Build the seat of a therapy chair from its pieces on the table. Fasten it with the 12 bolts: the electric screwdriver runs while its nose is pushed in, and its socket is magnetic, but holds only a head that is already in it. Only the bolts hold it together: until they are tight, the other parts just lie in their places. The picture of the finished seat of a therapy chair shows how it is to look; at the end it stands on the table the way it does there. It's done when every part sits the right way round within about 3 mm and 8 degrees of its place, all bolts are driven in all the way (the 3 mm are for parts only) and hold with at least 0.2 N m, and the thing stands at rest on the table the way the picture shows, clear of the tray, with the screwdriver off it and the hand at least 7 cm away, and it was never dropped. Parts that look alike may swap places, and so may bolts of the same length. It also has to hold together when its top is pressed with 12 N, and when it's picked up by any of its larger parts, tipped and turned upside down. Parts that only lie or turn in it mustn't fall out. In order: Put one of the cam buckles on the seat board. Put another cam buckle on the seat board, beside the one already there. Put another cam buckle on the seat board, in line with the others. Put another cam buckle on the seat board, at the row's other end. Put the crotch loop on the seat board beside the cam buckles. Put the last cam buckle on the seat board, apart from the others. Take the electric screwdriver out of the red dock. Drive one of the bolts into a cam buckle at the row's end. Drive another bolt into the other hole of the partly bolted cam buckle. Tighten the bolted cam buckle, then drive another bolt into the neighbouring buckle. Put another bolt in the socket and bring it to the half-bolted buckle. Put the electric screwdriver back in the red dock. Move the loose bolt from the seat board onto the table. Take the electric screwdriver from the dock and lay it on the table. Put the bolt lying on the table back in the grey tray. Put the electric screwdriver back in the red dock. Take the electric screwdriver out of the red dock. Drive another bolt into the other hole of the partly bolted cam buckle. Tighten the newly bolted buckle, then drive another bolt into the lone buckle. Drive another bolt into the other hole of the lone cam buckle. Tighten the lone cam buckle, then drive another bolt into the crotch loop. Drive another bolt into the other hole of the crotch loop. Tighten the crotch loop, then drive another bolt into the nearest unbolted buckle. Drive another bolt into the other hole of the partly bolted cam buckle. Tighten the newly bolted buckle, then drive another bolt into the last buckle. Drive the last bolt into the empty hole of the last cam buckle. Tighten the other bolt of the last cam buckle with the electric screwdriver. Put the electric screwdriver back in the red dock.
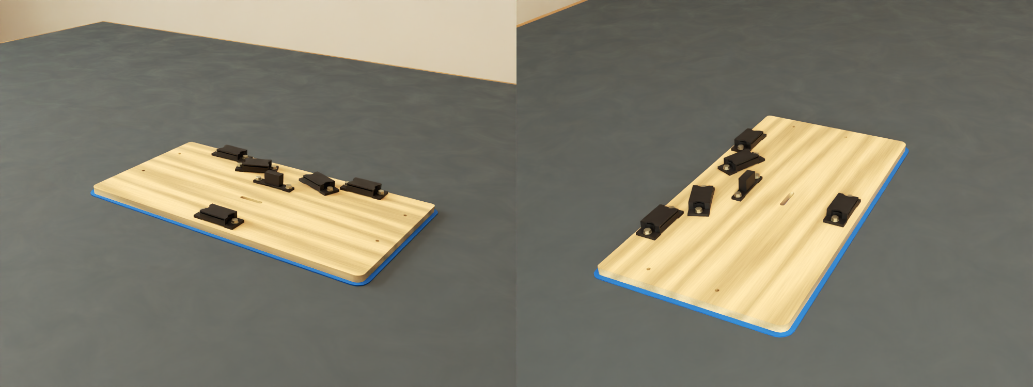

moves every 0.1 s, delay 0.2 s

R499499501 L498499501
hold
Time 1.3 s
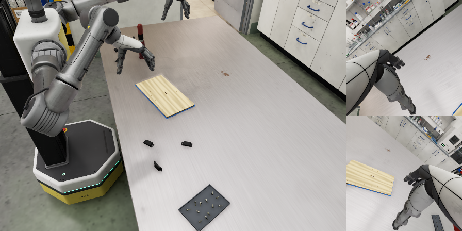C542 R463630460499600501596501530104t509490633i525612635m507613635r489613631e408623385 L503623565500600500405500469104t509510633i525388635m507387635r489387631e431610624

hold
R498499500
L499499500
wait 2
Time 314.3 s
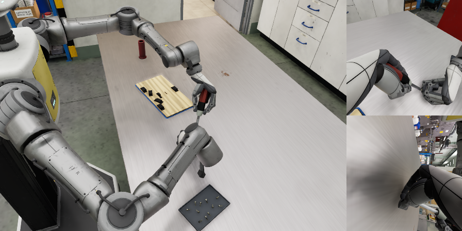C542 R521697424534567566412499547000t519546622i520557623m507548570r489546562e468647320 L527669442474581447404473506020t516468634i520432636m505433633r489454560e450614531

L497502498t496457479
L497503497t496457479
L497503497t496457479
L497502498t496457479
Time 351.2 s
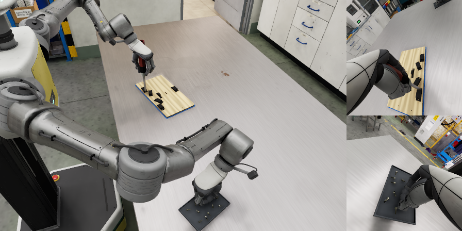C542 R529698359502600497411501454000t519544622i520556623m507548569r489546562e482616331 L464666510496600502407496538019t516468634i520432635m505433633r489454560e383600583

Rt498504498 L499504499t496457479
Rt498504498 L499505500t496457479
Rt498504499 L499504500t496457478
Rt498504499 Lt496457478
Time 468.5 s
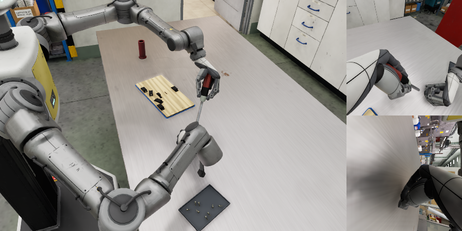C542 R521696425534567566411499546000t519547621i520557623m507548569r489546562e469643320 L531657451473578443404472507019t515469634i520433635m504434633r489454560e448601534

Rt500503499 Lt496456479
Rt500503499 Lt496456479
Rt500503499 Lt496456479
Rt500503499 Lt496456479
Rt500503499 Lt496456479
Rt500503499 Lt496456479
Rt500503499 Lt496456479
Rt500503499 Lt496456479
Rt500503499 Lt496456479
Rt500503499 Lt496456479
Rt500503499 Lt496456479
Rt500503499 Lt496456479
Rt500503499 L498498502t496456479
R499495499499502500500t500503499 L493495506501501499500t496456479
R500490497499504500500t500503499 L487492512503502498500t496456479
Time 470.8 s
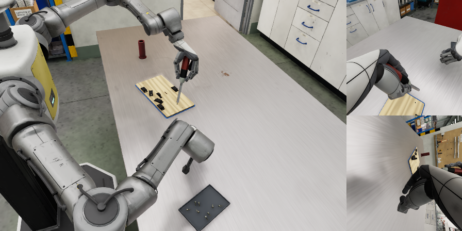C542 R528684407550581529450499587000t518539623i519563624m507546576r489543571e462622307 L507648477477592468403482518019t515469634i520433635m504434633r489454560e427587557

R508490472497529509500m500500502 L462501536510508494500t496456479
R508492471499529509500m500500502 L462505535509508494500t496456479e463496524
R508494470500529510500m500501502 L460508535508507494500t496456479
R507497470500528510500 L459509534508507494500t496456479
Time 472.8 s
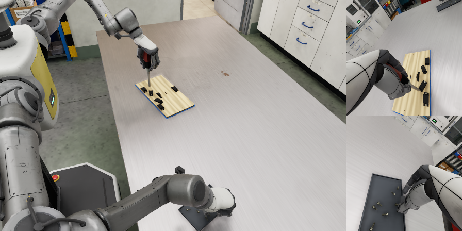C542 R534692349498600505597500524001t518538622i519564624m507547580r489543571e441613291 L470661511495600500408495538019t515469634i520433635m504434633r489454560e386589580

R498499500 Lt496456479
Lt496456479
Lt496456479
Lt496456479
Lt496456479
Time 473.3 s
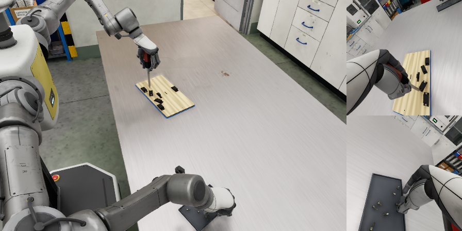C542 R534693349498600504597500525001t518538622i519564624m507547580r489543571e441613291 L470661511495600500408495538019t515469634i520433635m504434633r489454560e386589581

Lt496456479
Lt496456479
Lt496456479
Lt496456479
Lt496456479
Lt496456479
Lt496456479
Lt496456479
Lt496456479
Lt496456479
Lt496456479
Lt496456479
Lt496456479
Lt496456479
Lt496456479
Lt496456479
Lt496456479
Lt496456479
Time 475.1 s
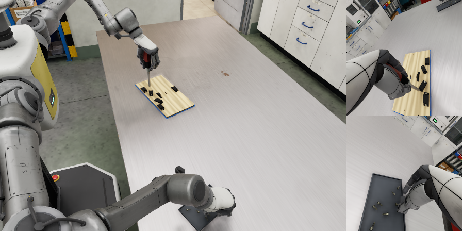C542 R534693349498600504597500525001t518538622i519564624m507547580r489543571e441613291 L470661511495600500408495538019t515469634i520433635m504434633r489454560e386589580

Lt496456479
Lt496456479
Lt496456479
Lt496456479
Lt496456479
Lt496456479
Lt496456479
Lt496456479
Lt496456479
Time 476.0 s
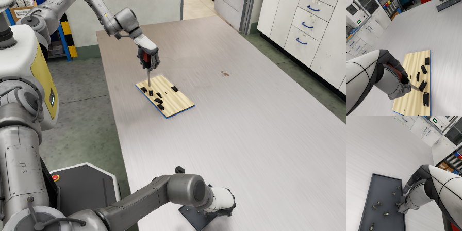C542 R534693349498600504597500525001t518538622i519564624m507547580r489543571e441613291 L470661511495600500408495538019t515469634i520433635m504434633r489454560e386589580

Lt496456479
Lt496456479
Lt496456479
Lt496456479
Lt496456479
Lt496456479
Lt496456479
Lt496456479
Lt496456479
Lt496456479
Lt496456479
Lt496456479
Lt496456479
Lt496456479
Lt496456479
Lt496456479
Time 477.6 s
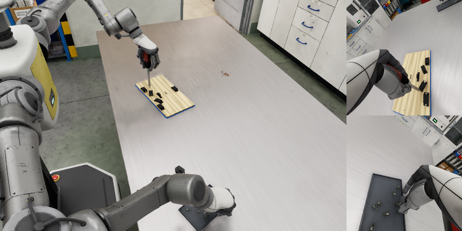C542 R534693349498600504597500525001t518538622i519564624m507547580r489543571e441613291 L470661511495600500408495538019t515469634i520433635m504434633r489454560e386589580

Lt496456479
Lt496456479
Lt496456479
Lt496456479
Lt496456479
Lt496456479
Lt496456479
Lt496456479
Lt496456479
Lt496456479
Lt496456479
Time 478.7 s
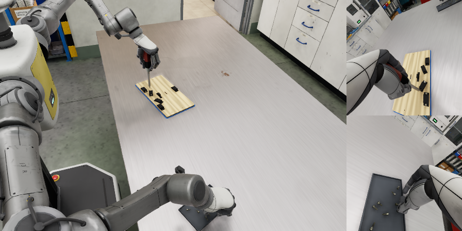C542 R534693349498600504597500525001t518538622i519564624m507547580r489543571e441613291 L470661511495600500408495538019t515469634i520433635m504434633r489454560e386589580

Lt496456479
Lt496456479
Lt496456479
Lt496456479
Lt496456479
Lt496456479
Lt496456479
Lt496456479
Lt496456479
Lt496456479
Lt496456479
Lt496456479
Lt496456479
Lt496456479
Lt496456479
Lt496456479
Lt496456479
Lt496456479
Lt496456479
Lt496456479
Lt496456479
Lt496456479
R499500502 L499500500t496456479
R498502508 L500504499t496456479
R498505512 L500507498t496456479
R497508514 L500507499t496456479
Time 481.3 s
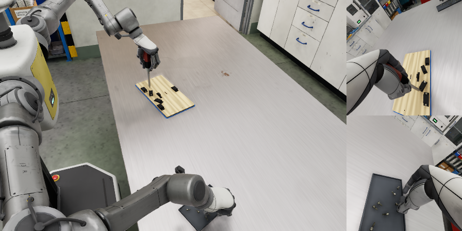C542 R534693349498600504597500525001t518538622i519564624m507547580r489543571e442614292 L470661511495600500408495538019t515469634i520433635m504434633r489454560e387590581

R497508512 L499506499t496456479
R498507506 L498503499t496456479
R498504501 L499500500t496456479
R498501500 L501499500t496456479
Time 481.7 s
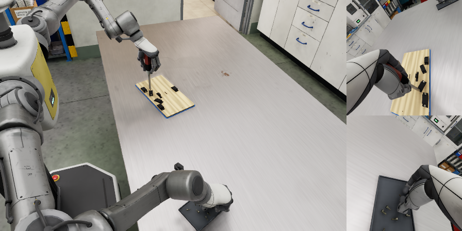C542 R533697354498600504597501525001t518538622i519564624m507547580r489543571e443619293 L471665511495600500408495538019t515469634i520433635m504434633r489454560e388592581

L501499499t496456479
L498499499t496456479m501515493
Ri500500501 Lt496456479
L499498499t496456479
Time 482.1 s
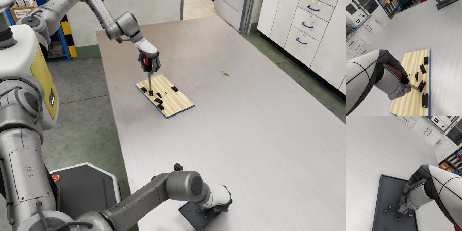C542 R533697354498600504597500525001t518538622i519563623m507547580r489543571e443620293 L471665510495600500408495538019t515469634i520433635m504434633r489454560e389592581

L501498499t496456479
L499499502t496456479
L498499503t496456479
L500499501t496456479
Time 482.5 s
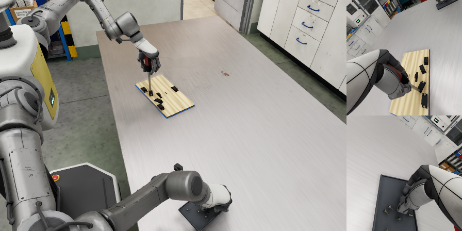C542 R533697354499600504597500525001t518538622i519563624m507547580r489543571e443620293 L471665510495600500408495538019t515468634i520433635m504434633r489454560e389592581

R499500500 L502499499t496456479
L498500500t496456479
Lt496456479
L499499499t496456479
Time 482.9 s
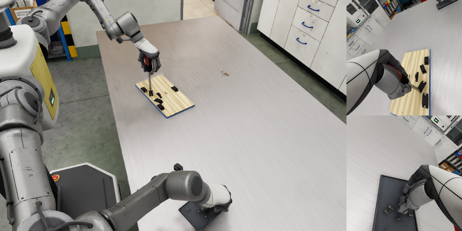C542 R533697354499600504597500525000t518538622i519563624m507547580r489543571e443620293 L471665510495600500408495538019t515468634i520433635m504434633r489454560e389592581

Ri499501501 L501498498t496456479
Lt496456479
L499499501t496456479
R499500500i499502501 L498499501t496456479
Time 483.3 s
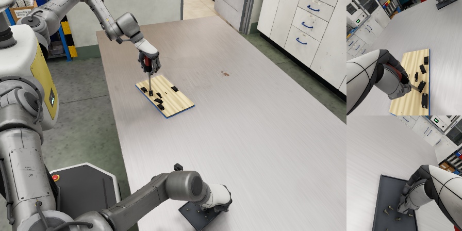C542 R533697354499600504597500525000t518538622i519563624m507547580r489543571e443620293 L471665510495600500408495538019t515468634i520433635m504434633r489454560e389592580

Lt496456479
Lt496456479
Lt496456479
Lt496456479
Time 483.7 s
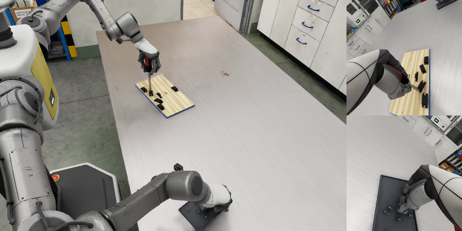C542 R533697354499600504597500525000t518538622i519563624m507547580r489543571e443620293 L471665510495600500408495538019t515468634i520433635m504434633r489454560e389592581

Lt496456479
Ri499502501 Lt496456479
Lt496456479
Ri499503501 Lt496456479
Lt496456479
Lt496456479
Lt496456479
Lt496456479
Lt496456479
Lt496456479
Lt496456479
Lt496456479
Lt496456479
Lt496456479
Lt496456479
Lt496456479
Lt496456479
Lt496456479
Ri499503502 Lt496456479
Lt496456479
Lt496456479
Rt501503500i500498501 Lt496456479
R499501500t501505500i501495500 L498498499t496456479
R499502501t501505500 L496498499t496456479
Rt501505500i501495500 L496499500t496456479i502526489
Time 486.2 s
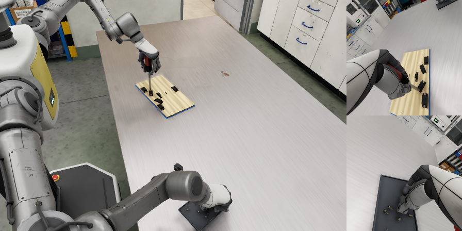C542 R533697354499600504597500525000t518539622i519563624m507547580r489543571e443620293 L471665510495600500408495538019t515468634i520433635m504434633r489454560e389592581

Rt500501500 L497501501t496456479
Rt500503499i500498499m500500499 Lt496456478
Rt500506498i500496498m500500496r500500497 L499501500t496456478i501525489m501516492
L502500499t496456478
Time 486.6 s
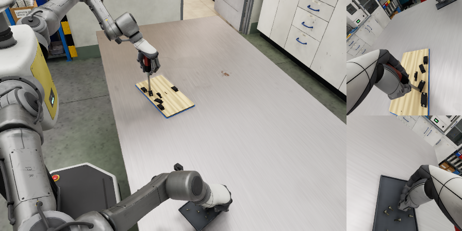C542 R533697355499600504597500525000t519544623i520557623m507547580r489543571e443620293 L470666510495600500408495538019t516468633i521433635m504434633r489454560e388593581

Rm500500497r500500497 L501499499t497457478i499521491
Rm500500497r500500497 L497499499t497457478i496507497m502518491
Rm500500497r500500497 Lt497457479i496504499
Rt500504498m500500497r500500497 L500499499t497458479i496508497
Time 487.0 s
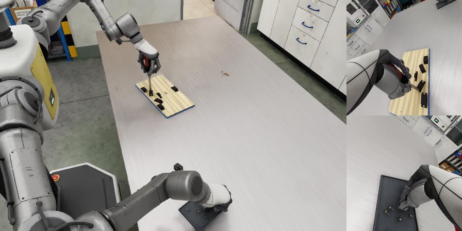C542 R533698355499600504597500525000t519545622i520557623m507547576r489543568e443620293 L470666510495600500408495538014t516467633i529441633m504433633r489454560e388593581

Rt500504498m500500497r500501497 Lt497459479i496510496m500521490
Rt500504498m500500497 L499499501t497459479m500521490
Rt500504499m500500497 L498499502t496459479
Rt500505499m500501498r500501499 L501499501t496459479i497511495m503519491
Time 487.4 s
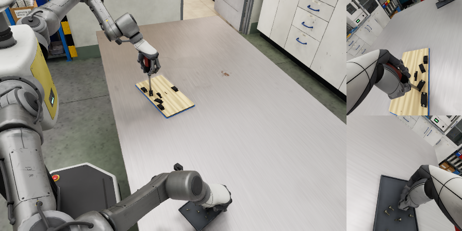C542 R533698355499600504597500525000t519545622i520557623m507547572r489544564e443620293 L470666510495600501408495538015t516466633i527438634m503432633r489454560e389593581

Rt500504499 L501499499t496459480i497512496
Rt500504498r500502499 L497499500t496459480
Rt500504498 L496499500500500499500t496459479i496510496m501521490
Rt500504499 L500500499t496459479
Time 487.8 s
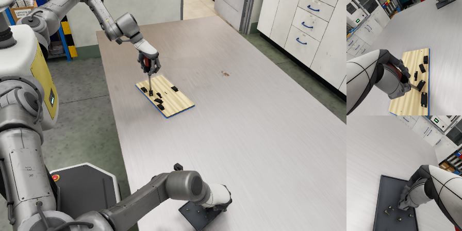C542 R533698355499600504597500525000t519545622i520557623m507548570r489545563e443620293 L470666510494600500408495538015t516466633i528438634m504431633r489454560e388593581

Rt500504499 L503501498t496459480i496511496
Rt500504499 L501500500t496459479i496512495m503520490
Rt500504498 L499501501t496459479m504519491
Rt500504498 L499503501t495459480i497513495
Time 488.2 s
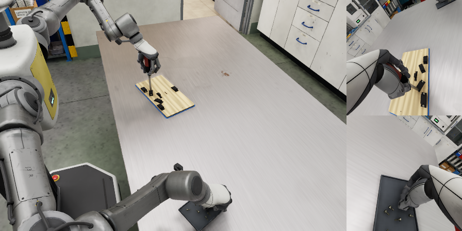C542 R533698355499600504597500525000t519545622i520557623m507548570r489546562e443620293 L470666510495600500408495538015t516466633i527438634m502432633r489454560e389593581

Rt500504498 L500504500t495459479m503520490
Rt500504499 L500504500t496459479m501522489
Rt500504499 L499504500t496459479i496511496
Rt500504499 L499504501t496459479
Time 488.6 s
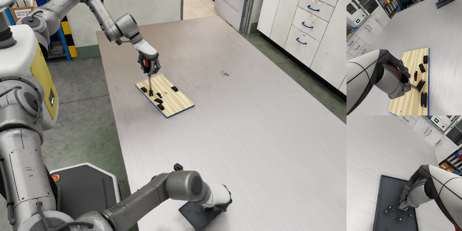C542 R533698355499600504597500525000t519545622i520557623m507548570r489546562e443620293 L470667510495600501408495538015t516466633i528439634m505431634r489454560e389594581

Rt500504498 L499504501t495459479
Rt500504498 L500505501t495459480i496512495
Rt500504498 Lt495459480
Rt500504499 L499505501t505458479i495518491m503519492
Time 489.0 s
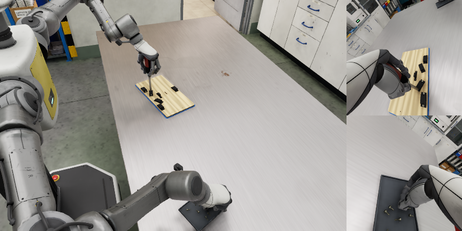C542 R533698355499600504597500525000t519545622i520557623m507548570r489546562e443620293 L470667510495600500408495538015t516466633i527438635m503431633r489454560e389594581

Rt500504499 Lt505458478
Rt500504499 Lt505458479
Rt500504498 Lt505458479
Rt500504498 L500505502t506458479
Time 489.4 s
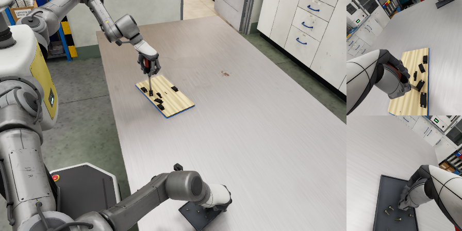C542 R533698355499600504597500525000t519545622i520557623m507548570r489546562e443620293 L470668510495600500408495538016t516466633i525439634m506430634r489454560e389594581

Rt499504498 Lt505458479
Rt499504499 Lt506457478
Rt499504499 L499506502t506457478
Rt499504499 Lt506458478
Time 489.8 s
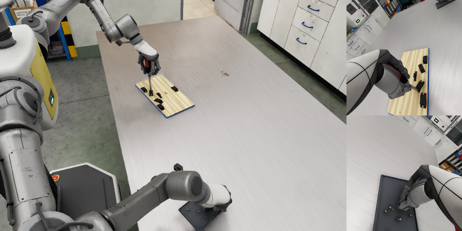C542 R533698355499600504597500525000t519545622i520557623m507548570r489546562e443620293 L470668510495600500408495538015t516466633i525439634m507430634r489454560e389594581

Rt499504498 Lt505458478
Rt499504498 Lt505458478
Rt499504498 Lt505458479
Rt499504499 Lt505458479
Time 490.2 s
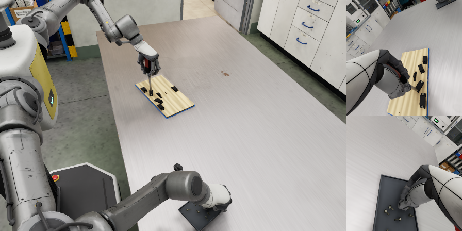C542 R533698355499600504597500525000t519545622i520557623m507548570r489546562e443620293 L470668510495600499408496538015t516466633i524440633m507430634r489454560e389595581

Rt499504499 Lt505458478
Rt499504499 Lt505458478
Rt499504498 Lt505458478
Rt499504498 Lt505458478
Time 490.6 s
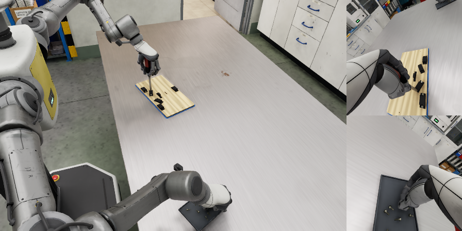C542 R533698355499600504597500525000t519545622i520557623m507548570r489546562e443620293 L470668509495600499408495538014t516466633i524441633m507430634r489454560e389595581

Rt499504498 Lt505458478i498515493
Rt499504499 Lt505458478
Rt499504499 Lt505458479
Rt499504499 Lt505458478i497512494
